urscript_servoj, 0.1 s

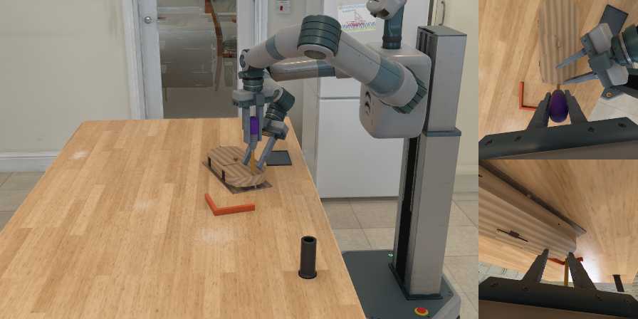R joints 82 19 -97 124 -142 63 -114, 540 124 839, 44 55 -71, -78 63 0, 50. L joints 127 33 -125 114 -66 68 6, 542 173 947, 1 0 -100, -87 -50 -1, 34. Torso joints 595. Base. Camera 646 1947 1562, -3 -93 -36, -100 4 -1
servoj([1.4389, 0.3360, -1.6913, 2.1684, -2.4750, 1.1047, -1.9874]) # right
rq_move(155) # right
servoj([2.2183, 0.5776, -2.1808, 1.9829, -1.1476, 1.1800, 0.1057]) # left
rq_move(186) # left
set_torso([0.595])
set_base([0.000, 0.000, 0.0000])

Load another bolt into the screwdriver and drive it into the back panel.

servoj([2.2138, 0.5745, -2.1790, 1.9774, -1.1458, 1.1789, 0.1030]) # left
rq_move(206) # left
set_base([0.000, 0.000, 0.0001])
